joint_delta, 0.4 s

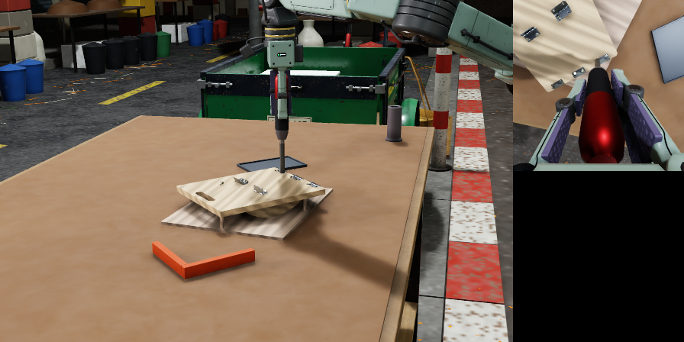R joints -55 111 87 91 67 93 -55, 748 57 186, -1 -1 -100, 31 -95 1, 29. Torso joints 609. Base. Camera 386 1511 483, 27 -92 -28, -96 -27 -2

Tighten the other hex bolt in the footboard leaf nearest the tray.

R500497502503503495499485 B500500500
